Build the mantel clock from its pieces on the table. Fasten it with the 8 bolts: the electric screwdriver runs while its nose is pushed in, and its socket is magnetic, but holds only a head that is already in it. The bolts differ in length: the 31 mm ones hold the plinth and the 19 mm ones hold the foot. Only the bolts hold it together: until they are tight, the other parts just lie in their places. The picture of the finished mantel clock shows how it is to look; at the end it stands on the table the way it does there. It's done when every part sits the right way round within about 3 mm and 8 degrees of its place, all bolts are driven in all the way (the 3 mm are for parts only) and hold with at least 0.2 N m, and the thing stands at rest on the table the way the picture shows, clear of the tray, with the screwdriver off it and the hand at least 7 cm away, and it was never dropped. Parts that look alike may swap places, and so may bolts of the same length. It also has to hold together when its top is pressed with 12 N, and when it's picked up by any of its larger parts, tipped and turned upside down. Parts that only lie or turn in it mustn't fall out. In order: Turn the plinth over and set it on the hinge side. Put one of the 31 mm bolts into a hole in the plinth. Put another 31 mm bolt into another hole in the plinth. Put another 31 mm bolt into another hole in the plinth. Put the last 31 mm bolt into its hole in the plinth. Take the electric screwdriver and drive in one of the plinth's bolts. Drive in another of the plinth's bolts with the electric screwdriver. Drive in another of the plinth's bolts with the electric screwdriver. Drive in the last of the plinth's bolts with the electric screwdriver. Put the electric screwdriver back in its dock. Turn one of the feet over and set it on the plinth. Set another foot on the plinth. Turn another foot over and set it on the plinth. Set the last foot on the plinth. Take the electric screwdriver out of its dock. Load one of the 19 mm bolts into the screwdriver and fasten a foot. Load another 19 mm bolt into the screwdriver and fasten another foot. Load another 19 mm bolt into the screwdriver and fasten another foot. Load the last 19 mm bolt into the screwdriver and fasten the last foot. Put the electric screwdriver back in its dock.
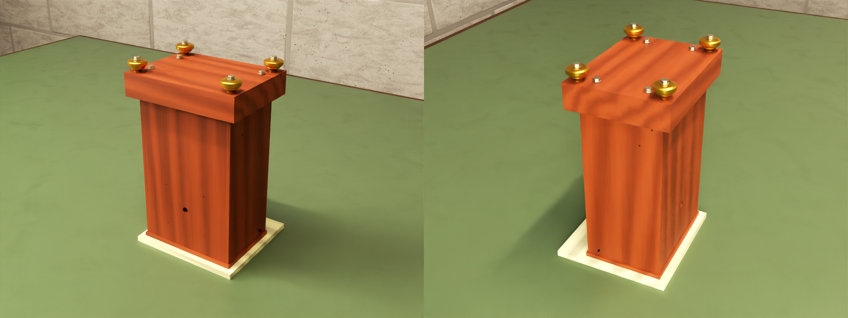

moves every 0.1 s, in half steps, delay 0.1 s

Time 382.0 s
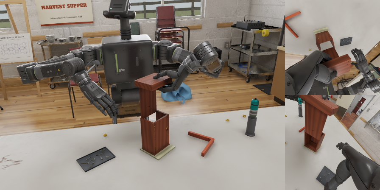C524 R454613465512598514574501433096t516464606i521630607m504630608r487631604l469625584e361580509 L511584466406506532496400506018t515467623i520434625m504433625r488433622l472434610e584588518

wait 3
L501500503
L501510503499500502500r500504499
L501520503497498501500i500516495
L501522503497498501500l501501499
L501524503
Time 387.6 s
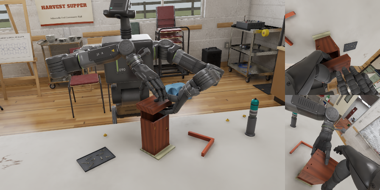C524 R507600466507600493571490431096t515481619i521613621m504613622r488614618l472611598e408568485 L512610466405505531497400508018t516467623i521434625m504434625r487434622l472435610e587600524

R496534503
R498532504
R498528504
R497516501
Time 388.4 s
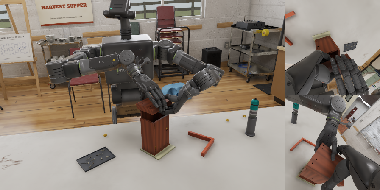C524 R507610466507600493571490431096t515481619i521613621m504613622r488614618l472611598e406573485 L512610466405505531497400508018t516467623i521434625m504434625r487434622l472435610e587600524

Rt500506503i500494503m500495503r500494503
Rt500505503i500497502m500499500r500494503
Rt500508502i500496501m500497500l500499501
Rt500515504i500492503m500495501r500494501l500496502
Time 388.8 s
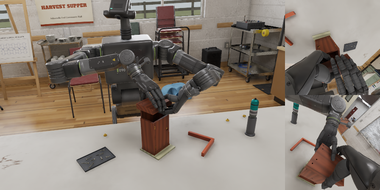C524 R507610466507600493571490431096t515485622i521609623m504610623r488609621l472605601e407573485 L512610466405505531497400508018t516467623i521434625m504434625r487434622l472435610e587600524

Rt500523504i500488504m500492502
Rt500528503i500485504m500491502l500497502
Ri499485503
Rt501530502i499477504m500489501r500495500l500497502
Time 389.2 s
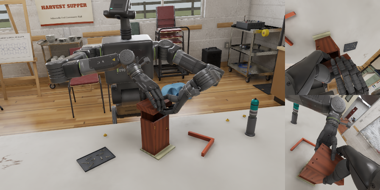C524 R507610466507600493571490431093t515496625i521605624m504603625r488604621l472602603e406573485 L512610466405505531497400508018t516466623i521433625m504434625r487434622l472434610e587600524

Rr500493500l500495503
Rt501530502r500495501 Lt500477490
Rt501531502m500491500r500495501
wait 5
Ri499480503
hold
hold
Rm500492501
Lr500504499
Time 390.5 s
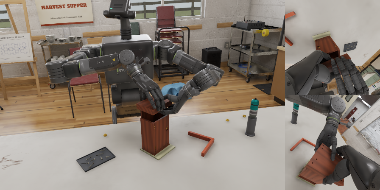C524 R507610466507599493571490431092t515495625i521602625m504601625r487601621l472597606e406573485 L512610466405505531497400508018t516466623i521433625m504433625r487434622l472434610e587600524

Lt500486495i500511497m500504499r500502499
Rt500531502r500495501 Lt500498500i500502500m500501500r500501500l500501500
Ri500482503 Lt500501500i500499500m500499500r500499500l500499500
Lt500501500i500499500m500499500r500498500l500498500
Lt500502500i500499500m500498500r500498500l500497500
Lt500503500i500498500m500498500r500498500l500497500
Lt499508501i500496500m500495500r500494500l500493500
Lt499508501m500495500l500493499
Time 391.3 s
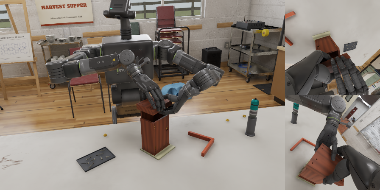C524 R507610466507600493571490431092t515495625i521602625m504601626r487601621l472597606e406573485 L512610466405505531497400508024t516469623i521429626m504430625r487431622l472431610e587600524

Lt499507501i500497499r500497499
Li500499500m501500500
Lt500506500i500497500m500498500r500497500l500496500
Rt499531502 Li500498500
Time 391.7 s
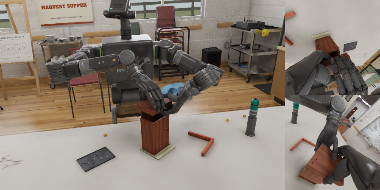C524 R507610466507600493571490431092t515495625i521602625m504601626r487601621l472597606e407573485 L512610466405505531498400508037t515477624i521425625m504425625r487427621l472425609e587600524

hold
Lt500502500
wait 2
L501498503
L504498500
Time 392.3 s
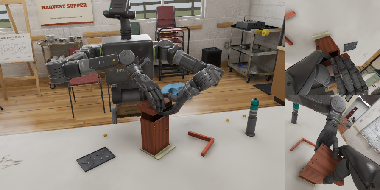C524 R507610466507600493571490431092t515495625i521602625m504601626r487601621l472597606e407573485 L512610466405505531497400508043t515482624i521424625m504424625r487423622l472421609e587600524

L515496497
L531496491
L546496485
L557494482
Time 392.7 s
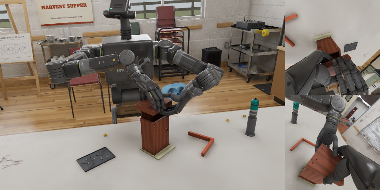C524 R507610466507600493571490431092t515495625i521602625m504601626r487601621l472597606e407573485 L517610465405505531497400508044t515482624i521424625m504424625r487423622l472421609e587599524

R497498501r501495501 L560492484
R497502501m501492500 L552494486
R497508501 L537496490
R496514503 L522498493
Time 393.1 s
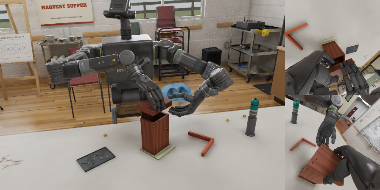C524 R507611466507600493571490431092t515495625i521602625m504601626r488601621l472597606e406573485 L528609461405505531498400508044t515482624i521424625m504424625r487423622l472421609e588597524

R496520503 L510498498
R499524502r500495501 L502496501
R499524502t499530502
R499522502
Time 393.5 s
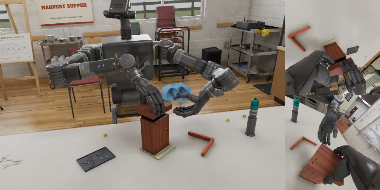C524 R507616466507600493571490430092t515495625i521602625m504601626r488601622l472597606e406576485 L532609460405505531497400508044t515482624i521424625m504424625r487423622l472421609e588596524

R498518504
R498510504
R499502502
Rt500530502
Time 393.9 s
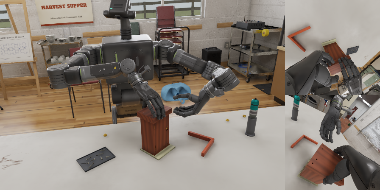C524 R507620466507600493571490431092t514495625i521602625m504601625r488601622l472597606e406579485 L531609460405505531497400508044t515482624i521424625m504424625r487423622l472421609e588596524

hold
hold
hold
hold
Rt501530502m500492500
hold
hold
hold
hold
hold
hold
hold
hold
hold
hold
hold
Rt502530502
hold
hold
hold
hold
hold
Ri499482503
hold
hold
hold
hold
hold
hold
Rt501530502
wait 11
Rt500529502
R497500501498502499500
R497502501
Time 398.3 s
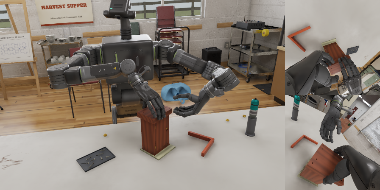C524 R507620466507600493571490431092t515495625i521602625m504601625r488601622l472597606e406579485 L531609460405505531497400508044t515482624i521424625m504424625r487423622l472421609e588596524

R497502501
R497502501e498496499
R497502501
R497502501
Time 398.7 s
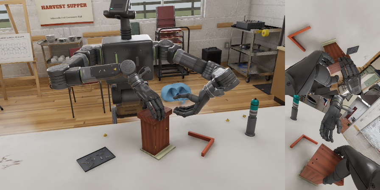C524 R507622466507599492571490430092t515495625i521602625m504601625r488601622l472597606e406579484 L531609460405505531497400508044t515482624i521424625m504424625r487423622l472421609e588597524

R499502502
R499504502
R497506501r500494501
hold
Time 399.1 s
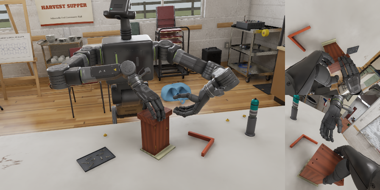C524 R507622466507599492571489430092t515495625i521602625m504601625r488601622l472597606e406579484 L531609460405505531497400508044t515482624i521424625m504424625r487423622l472421609e588596524

R499498502
Rm500492501
hold
hold
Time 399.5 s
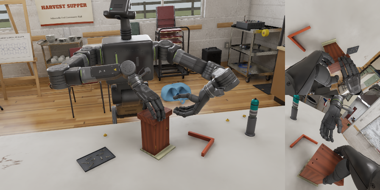C524 R507622466507599492571489430092t515495625i521602625m504601625r487601622l472597606e406579484 L531609460405505531497400508044t515482624i521424625m504424625r487423622l472421609e588597523

hold
hold
hold
hold
hold
hold
hold
hold
hold
hold
hold
Rt499529502
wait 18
Rt499527502i500483503
Rt500513502i500492502m500496500r500497501
Rt500499500i500500501m500501500r500501500
Ri500501500l500501500
Rt500499500i500501500m500502500r500502500l500502499
Rt500500501m500502500r500502500l500502499
R497498501t500499500i500501500m500503500r500503500l500503498
Rt500493497i500506497m500509497r500508497l500509494
Rt501488493i500510494m500511495r500510495l500510494
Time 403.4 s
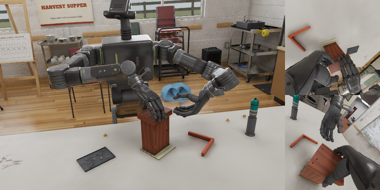C524 R507622466507599492571489430096t514488623i521607624m504604626r487604622l472598606e406579484 L531609460405505531497400508044t515482624i521424625m504424625r487423622l472421609e588596524

Rt501488493i500512493m500508496l500510494
Rt500495497i501508495
Rt500501500i501504497
Rt500502501l499504497
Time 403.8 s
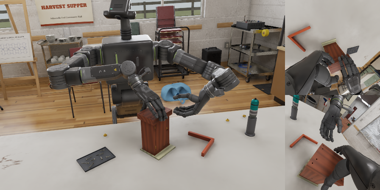C524 R507622465507599492571490430096t515477618i521615620m504614621r487614617l473608600e406579484 L532609460405505531497400508044t515482624i521424625m504424625r487423622l472421609e588596524

Rt500502500
hold
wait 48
R498494504
R498486504
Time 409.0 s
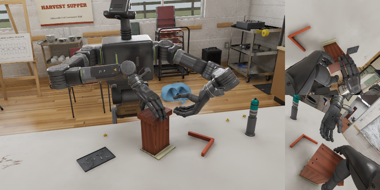C524 R507622466507599492571490430096t515480619i521613621m504614621r487614617l472610598e406579484 L531609460405505531497400508044t515482624i521424625m504424625r487423622l472421609e588596524

R499472502
R497462501
R497460501
R497464501
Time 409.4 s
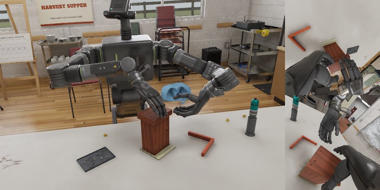C524 R507617466507599492571490430096t515480619i521613621m504614621r487614617l472610598e406577484 L531609460405505531497400508044t515482624i521424625m504424625r487423622l472421609e588596524

R497476501
R497486501
hold
hold
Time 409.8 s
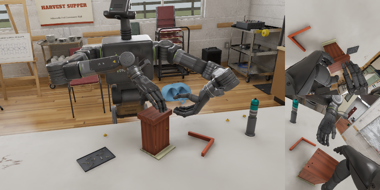C524 R507612466507599492571490430096t515480619i521613621m504614621r487614617l472610598e406574484 L531609460405505531497400508044t515482624i521424625m504424625r487423622l472421609e588596524

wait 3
Ri500503498m500499500l500502498
Rt500501501i498501499m500483500r500492503l499501499
Rt500505503i496497501m500454492r500465501l501480508
Rt500506504i495495502m502436466r501435479l504445501
Rt500508504i496496502m502451458r503437455l507432474
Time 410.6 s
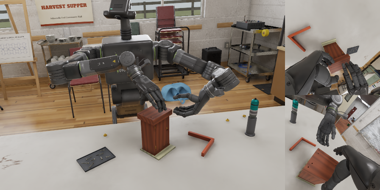C524 R507612466507599492571490430096t515481620i519610622m504594621r487602620l472606601e407574484 L531609460405505531497400508044t515482624i521424625m504424625r487423622l472421609e588596524

Rt500504502m502476463r504464455l506453453
Rr503490473
Rr500499491l501499485
Rr500499494l500501496
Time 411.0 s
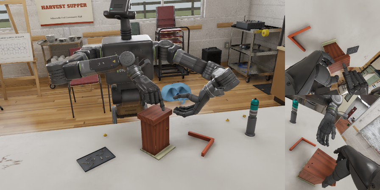C524 R507612466507599492571490430072t515488623i515605624m506544576r490540573l479538564e407574484 L531609460405505531497400508044t515482624i521424625m504424625r487423622l472421609e588596524

Rr500500495
Rl500500498
Rl500500499
hold
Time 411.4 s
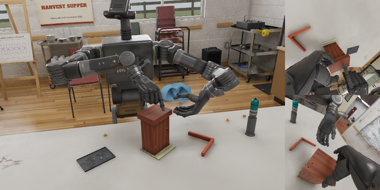C524 R507612466507599492571490430071t515488623i515605624m506543574r490540566l479539560e407574484 L531609460405505531497400508044t515482624i521424625m504424625r487423622l472421609e588596524

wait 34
R495500502 L500498504498502499500
R490502502501498498500 L504498506494506499500
R476502499500492500500 L509500509485514499500
R455502495500486500500 L517502515472526497500
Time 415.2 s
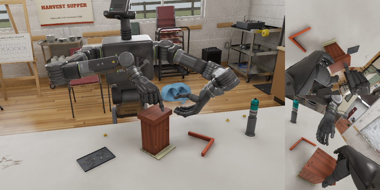C524 R506612466508599493572489431071t515488623i515605624m506543574r490540566l479539560e405575485 L532609461406506534497401512044t515482624i521424625m504424625r487423622l472421609e588596524

R431498490500476500500e425504520 L521504520462534496500
R410488488500462500500 L520502519455540495500
R397478486500452500500t500505501i500495501 L518502518454542494500
R393474486501444503500t500510501i500490501 L516500517454542494500
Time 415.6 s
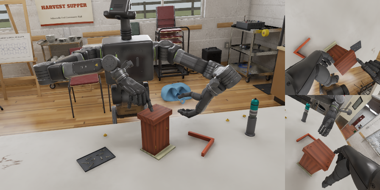C524 R488611463509599495587490453069t515489623i515603625m506543574r490540566l479539560e385576491 L538611465421525556503410544044t515482624i521424625m504424625r487423622l472421609e589596525

R395472485501440503500t500512501i500488501 L516500517455542495500
R401472483502438501500t500511499i500492499 L516500517455542495500
R404478482502438501500t500511494i500491491 L517500520455542495500
R407482484500436500500t500512487i500489485 L516500522454542497500
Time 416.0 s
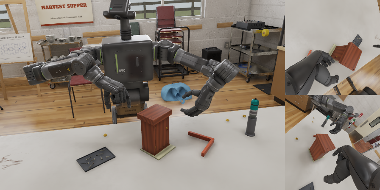C524 R468606460509600498599491489050t515502624i515590625m506543574r490540566l479539560e375578497 L542612468439545565515426566044t515482624i521424625m504424625r487423622l472421609e591595526

R409492485500436500500t501512484i501489484e499506502 L516502522454542497500
R411504486501436503500t501510488i501490490 L518502523455542495500
R420526486501436503500t501512494i501490496 L521504524455542495500
R440552490501438503500t501510498i501491499 L522506527460538495500
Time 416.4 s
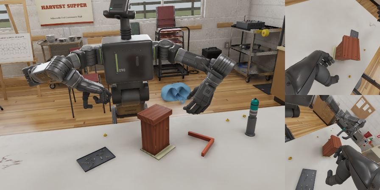C524 R449606456509600502593491535027t516517608i516575608m506543574r490540566l479539560e373580498 L547614472461569561536450579044t515482624i521424625m504424625r487423622l472421609e595596531

R463572493500436504500t501511499i501489500 L521504524468530497500
R487586498502436505500i501495500 L514500516480518499500
R506596501502436505500i501495500e566528468 L509500509491508500500
R519602503500438504500t500502500i500499500 Le504494505
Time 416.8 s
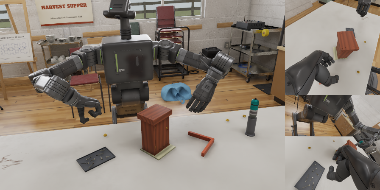C524 R443625455505600506563492577009t517530606i518565608m506543574r490540566l479539560e385587492 L551615476474581552551466579044t515482624i521424625m504424625r487423622l472421609e599597538

R524604506499438502500t500497499i501495498m500500499r500500499l500500499
R528604507499442502500t500504497i501489495m500500497r500500497l500500497
R528602512499450502500t501510495i503485493l501500497e570526482
R523592512499460502500i502490495m500500497r500500497l501501497 L498496504
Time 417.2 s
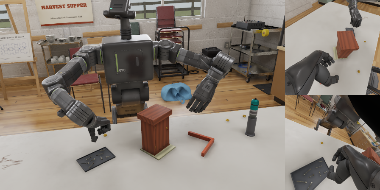C524 R448645456502600508530492595004t517531605i519557605m506543572r490540565l478539558e397593488 L551616476474581552551466579044t515482624i521424625m504424625r487423622l472421609e599596539

R509574509497472501500t500498503i498508504m500500502r500500502l500500502
R494556508497484501500t500494504i498512506r500500502l500500502
R486536506i498510505l500499502
R488520505500498500500m500501502r500500501l500500501
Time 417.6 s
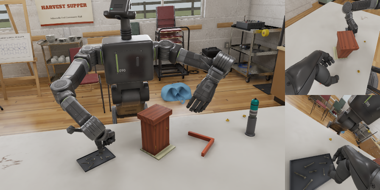C524 R449660457500600507513493599004t518533606i518561607m506543573r490540565l479539558e405598487 L552615476474581552551466579044t515482624i521424625m504424625r487423622l472421609e600596539

R494508504l500500501e501498498
hold
hold
hold
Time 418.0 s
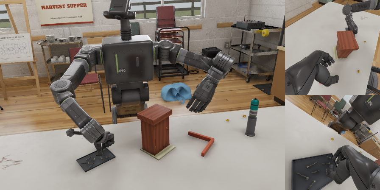C524 R448662457500600507512493599007t518531606i518563608m506544575r490540566l479539559e405599488 L552615476474581552551466579044t515482624i521424625m504424625r487423622l472421609e600596538

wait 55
R496500503
R495502502
R492506503498502499500
R489512503
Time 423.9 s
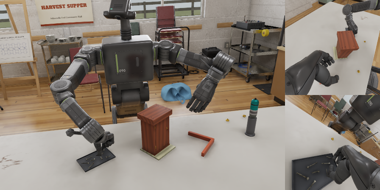C524 R447663457500600507512493599007t518531606i518563608m506544575r490540566l479539559e404599488 L551615476474581552551466579044t515482624i521424625m504424625r487423622l472421609e600596538

R485516503498502499500
R487518504
R491518504
R495512502
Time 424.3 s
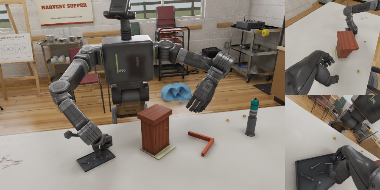C524 R445666458500600506514494599007t518531606i518563608m506544575r490540566l479539559e402601489 L551615476474581552551466579044t515482624i521424625m504424625r487423622l472421609e600596538

R498506499
hold
R499500502500502500500
Rt499500500
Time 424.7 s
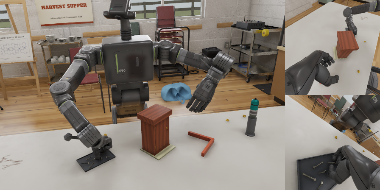C524 R445668458500600506514494599007t518532606i518563608m506544575r490540566l479539559e403602489 L551615476474581552551466579044t515482624i521424625m504424625r487423622l472421609e600596538

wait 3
R499500502
R499502502t500500501
hold
R498504504
hold
hold
R498502504i500499499 L497498501
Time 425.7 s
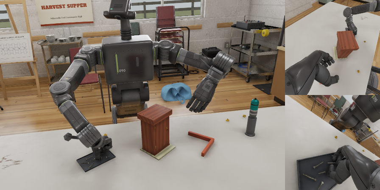C524 R445668458500600506515494599006t517532606i518563608m506544575r490540566l479539559e403602489 L551615476474581552551466579044t515482624i521424625m504424625r487423622l472421609e600596538

hold
Rt500503499i500496498m500500498r500501499l500500499
Rt501505498i501495498m500500497r500500497l501500497
R499498502500500500500t501506498i501494498m500500497
Rm500500497r500500497l501501497
Rt500503499m500500497r500500497l501500498
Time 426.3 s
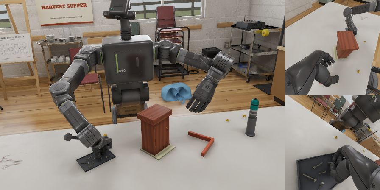C524 R445668458500600506515494599000t518537604i519557605m506544571r491540563l479539557e403602489 L551615476474581552551466579044t515482624i521424625m504424625r487423622l472421609e599596538

Rt500502500i500498500m500500497l500500498
Rt500502500i500498500m500500497r500500497l500500498
Rm500500497l500500498
Rt499496502i499504502m500500497r499500497l500501498
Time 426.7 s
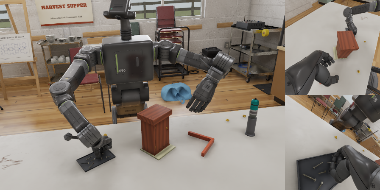C524 R445668458500600506515494599000t518540604i519554605m506544567r491540560l479540554e403602489 L551615476474581552551466579044t515482624i521424625m504424625r487423622l472421609e600596538

Rm500501500r499502500l500501500
R499502502t499498502i499501502m500500503r499501502l500500502
Rt500503500i500497500
R499502502t501504499i501495499m500499500r500501500l501500500
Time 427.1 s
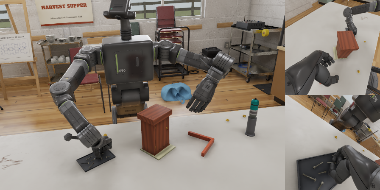C524 R445668458500600506515494599000t518537605i518557607m506544568r490541560l479540554e403602489 L551615476474581552551466579044t515482624i521424625m504424625r487423622l472421609e600596538

Rt501505498i501495498m500500497r500501498l500501498
R496502503i501496498r500501497
R496502503t500501500i500499500m500501498
R497504501m500501500
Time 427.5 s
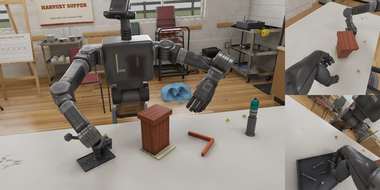C524 R445669458500600506515494599000t518540604i519554606m506544566r490542558l478541553e403602489 L551615476474581552551466579044t515482624i521424625m504424625r487423622l472421609e600596538

Rm500500501r500500501l501500501
R497502501t500501500
Ri500498500
Rm500500501
hold
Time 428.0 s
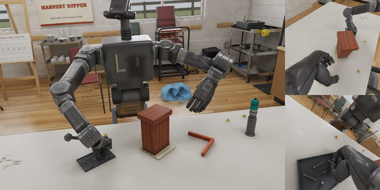C524 R445669458500600506515494599000t518540604i519554606m506544566r490542559l479541554e403602489 L551615476474581552551466579044t515482624i521424625m504424625r487423622l472421609e599596538

hold
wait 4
Re511564523
hold
Rt500502500
